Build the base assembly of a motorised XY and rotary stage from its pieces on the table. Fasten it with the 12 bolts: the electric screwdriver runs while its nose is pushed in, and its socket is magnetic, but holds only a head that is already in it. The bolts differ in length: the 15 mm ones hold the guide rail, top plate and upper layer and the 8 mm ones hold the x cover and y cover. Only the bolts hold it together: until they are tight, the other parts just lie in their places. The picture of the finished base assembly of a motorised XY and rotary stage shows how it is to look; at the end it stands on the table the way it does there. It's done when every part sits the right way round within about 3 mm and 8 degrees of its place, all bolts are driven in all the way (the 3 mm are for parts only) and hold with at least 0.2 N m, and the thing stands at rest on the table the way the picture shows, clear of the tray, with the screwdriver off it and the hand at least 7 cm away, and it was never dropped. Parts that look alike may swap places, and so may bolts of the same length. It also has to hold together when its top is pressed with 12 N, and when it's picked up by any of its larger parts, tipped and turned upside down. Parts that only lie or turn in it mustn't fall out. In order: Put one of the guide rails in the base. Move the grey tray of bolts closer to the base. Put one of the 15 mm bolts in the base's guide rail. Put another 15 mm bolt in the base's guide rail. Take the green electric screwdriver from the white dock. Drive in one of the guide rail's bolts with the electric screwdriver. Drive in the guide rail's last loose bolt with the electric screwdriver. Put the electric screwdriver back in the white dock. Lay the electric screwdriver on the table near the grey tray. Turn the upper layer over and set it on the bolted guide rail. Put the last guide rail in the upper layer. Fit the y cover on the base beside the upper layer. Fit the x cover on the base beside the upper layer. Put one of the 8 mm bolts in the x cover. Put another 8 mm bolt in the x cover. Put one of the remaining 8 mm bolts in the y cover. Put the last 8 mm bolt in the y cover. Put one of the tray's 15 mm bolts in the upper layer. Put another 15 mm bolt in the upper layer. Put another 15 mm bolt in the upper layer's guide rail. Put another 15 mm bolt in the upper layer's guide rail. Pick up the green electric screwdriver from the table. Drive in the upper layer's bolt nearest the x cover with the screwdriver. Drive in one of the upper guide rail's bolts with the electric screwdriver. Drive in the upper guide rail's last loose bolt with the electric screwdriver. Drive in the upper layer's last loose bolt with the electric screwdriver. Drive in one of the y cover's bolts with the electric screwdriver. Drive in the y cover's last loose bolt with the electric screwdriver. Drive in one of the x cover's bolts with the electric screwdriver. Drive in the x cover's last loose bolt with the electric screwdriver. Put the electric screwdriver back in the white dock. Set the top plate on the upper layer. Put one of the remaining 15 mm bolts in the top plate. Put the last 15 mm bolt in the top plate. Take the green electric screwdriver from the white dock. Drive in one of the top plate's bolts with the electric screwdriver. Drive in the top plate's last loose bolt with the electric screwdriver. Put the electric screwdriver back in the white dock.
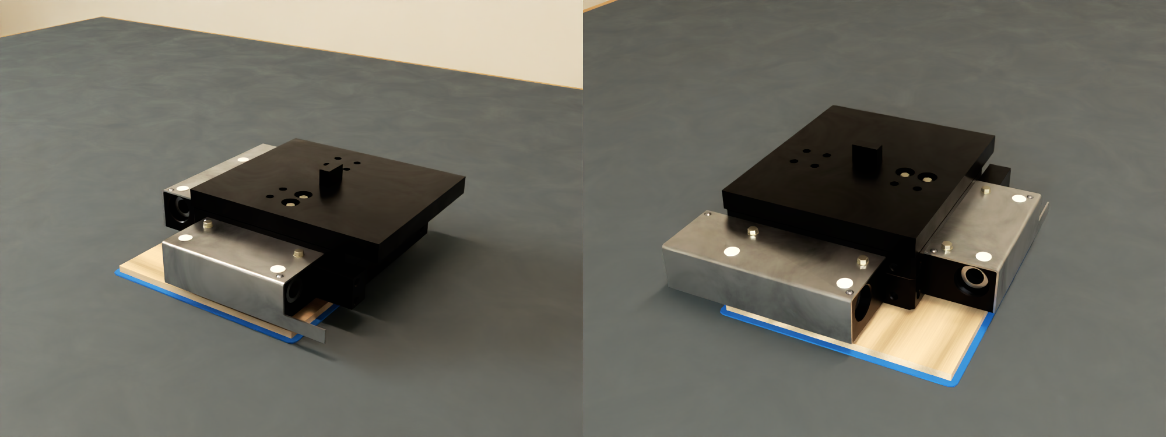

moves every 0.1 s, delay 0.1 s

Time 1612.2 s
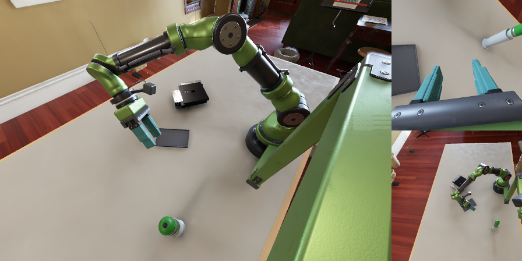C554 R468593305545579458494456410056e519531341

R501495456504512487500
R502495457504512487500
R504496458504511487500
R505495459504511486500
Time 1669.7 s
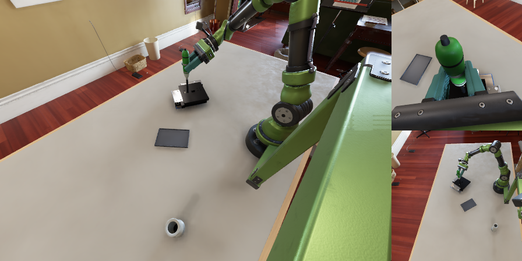C554 R488584398421554469463500593031e559510357

R499491500
R497485500
R493486499
R490486498501500501500
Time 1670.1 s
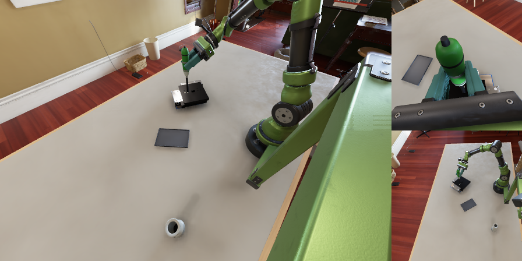C554 R488581398422555469463500593031e560509356

R490489497
R491492498500500501500
R494495499
R497498500
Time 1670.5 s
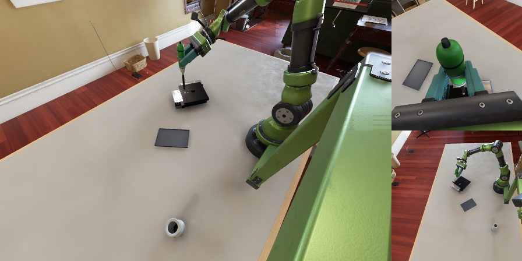C554 R484577397422554470463499593031e559508354

hold
hold
hold
hold
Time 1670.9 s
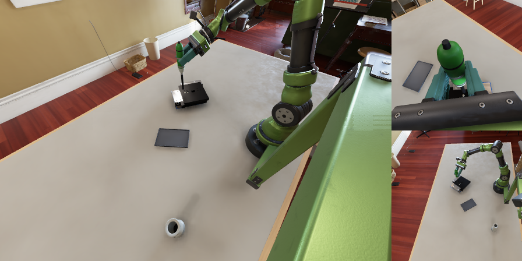C554 R483576397422554470463499593031e559509354

hold
hold
hold
hold
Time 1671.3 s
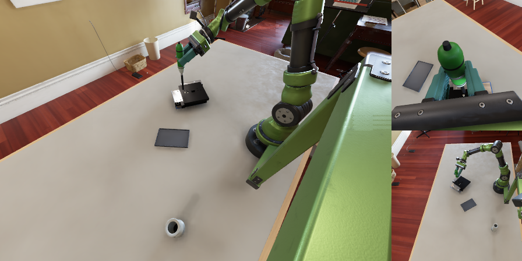C554 R483576397422554470463499593031e559509354

hold
hold
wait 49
R502501500
R503503499
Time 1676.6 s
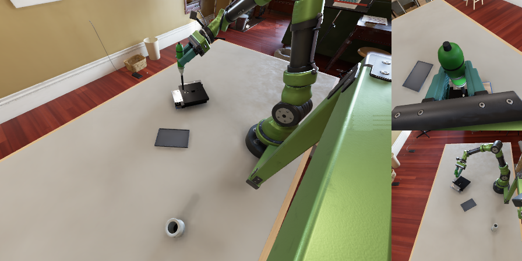C554 R483576397422554470463499593031e559509354

R504504499
R505505499
R504505499501500500500
R502504499
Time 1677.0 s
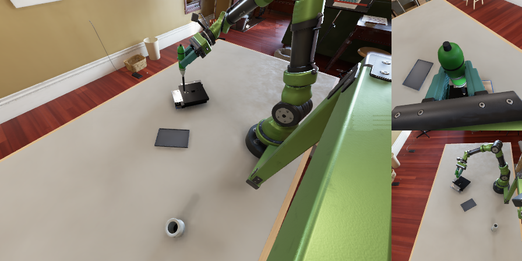C554 R485579397421554470463499593031e560508354

R500502500
R500501500
R500500500
hold
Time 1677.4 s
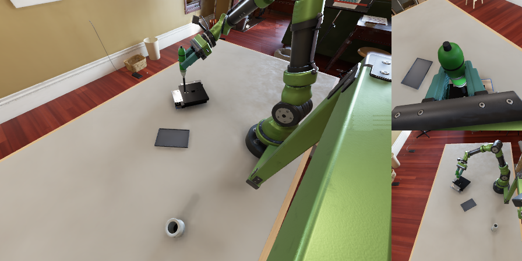C554 R485580397422554470463498593031e560509354

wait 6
R500500500
R500501500
hold
R500501500
R500502500
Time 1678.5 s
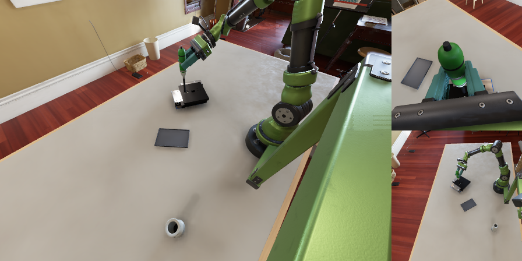C554 R485580397422554470463498593031e559509354

hold
R500501500
hold
hold
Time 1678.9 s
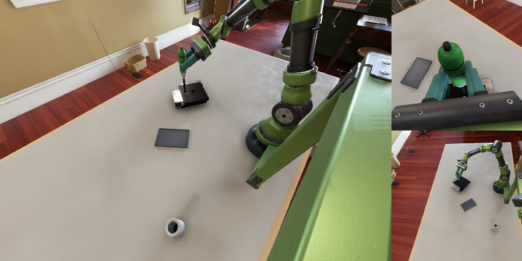C554 R485581397422554470463498593031e559509355

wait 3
R500501500
R500503500
R500504500
R500504500
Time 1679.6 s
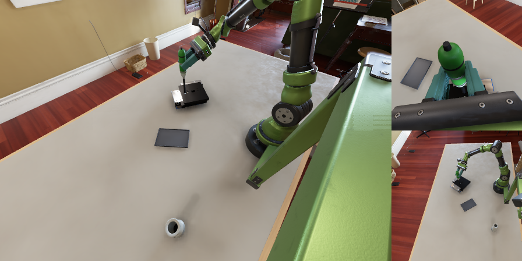C554 R485581397422554470463498593031e559509355

R500504500
R500504500
R500504500
R500505500
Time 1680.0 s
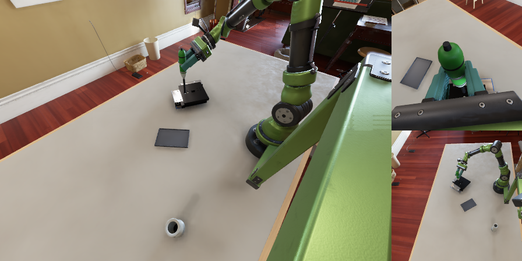C554 R485581397421554470463498593031e559509355

hold
hold
R501504500500500501500
R501505500
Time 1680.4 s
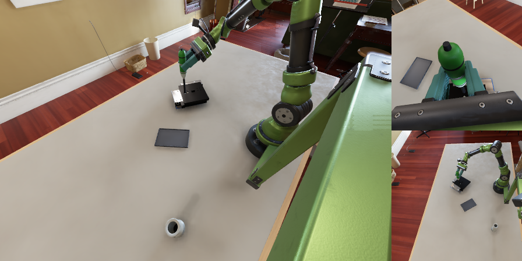C554 R485582397421554470463498593031e559509355

R501505500
R501505500501500501500
hold
hold
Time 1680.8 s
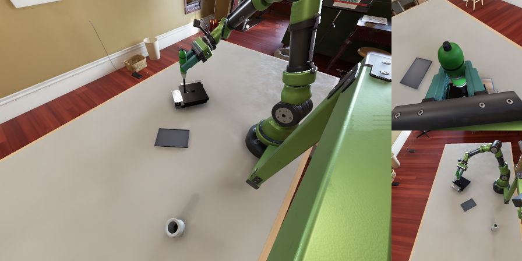C554 R485582397421553470463498593031e559509356

hold
R499505500
hold
R500505500
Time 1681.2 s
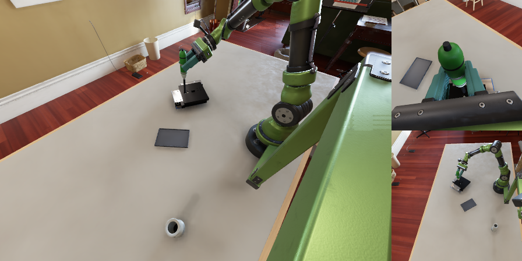C554 R485582397421553470463498593031e559509356

hold
hold
hold
R500505500
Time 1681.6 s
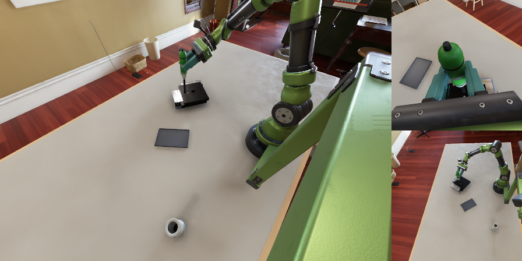C554 R486582397421553470463498593031e559509356

hold
R500506500
hold
hold
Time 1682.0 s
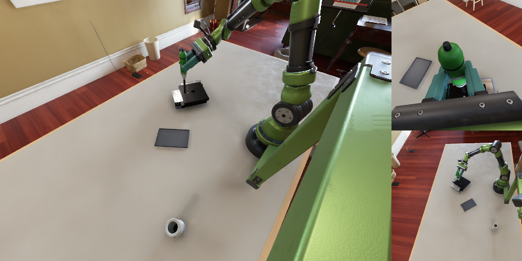C554 R486583397420553470463498593031e559509356

hold
hold
hold
hold
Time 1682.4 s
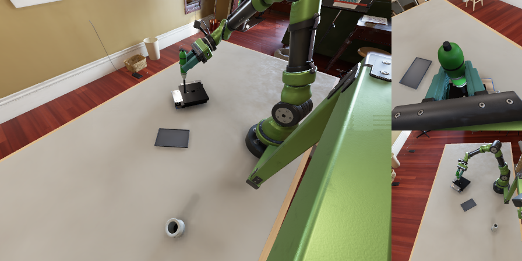C554 R486583397420553470463498593031e559509356

R499505500
hold
R500505500
R500505500
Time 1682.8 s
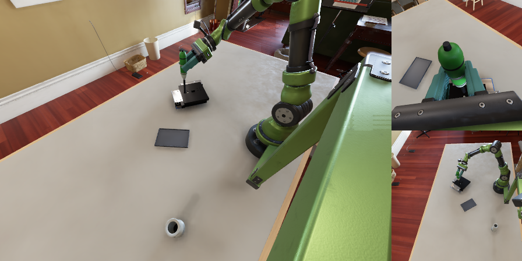C554 R485583397421553470463498593031e559509356

hold
hold
R500505500
hold
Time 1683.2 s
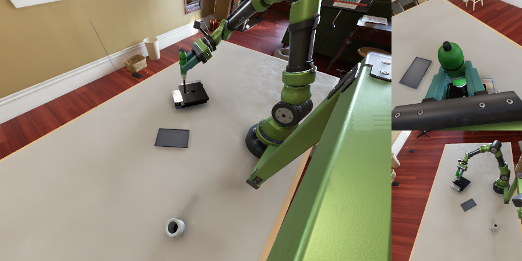C554 R486583397420553470463498593031e559509356

R500505500
R499506500
hold
R500506500501500500500
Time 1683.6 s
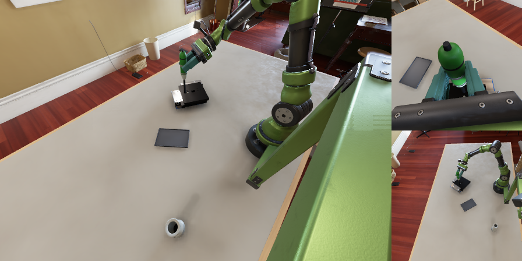C554 R485583397421553469463498593031e559510356

hold
hold
hold
R500505500
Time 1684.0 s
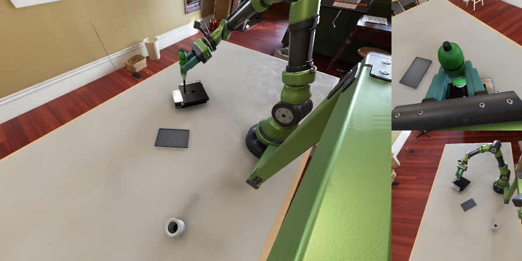C554 R485583397421553469463498593031e559510357

hold
hold
R500506500
hold
